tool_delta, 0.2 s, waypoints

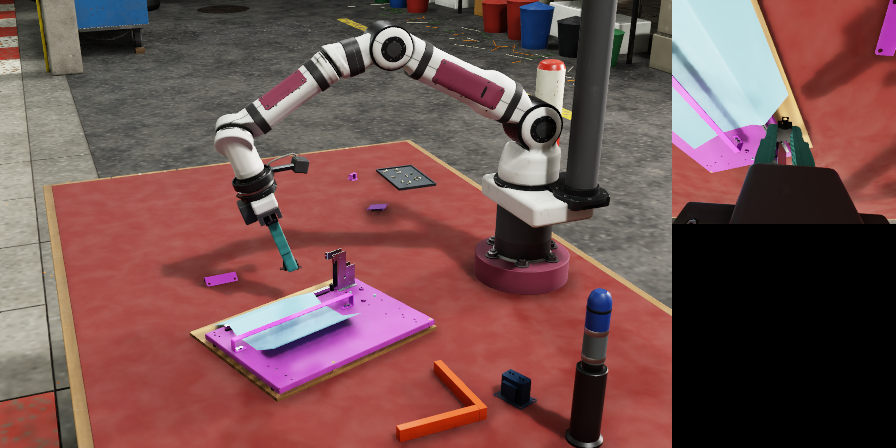R -89 615 1315, 32 94 9, -23 -2 97, 15. Camera 1456, -1 38 92, 100 2 0

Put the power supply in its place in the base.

R464459509512499529485
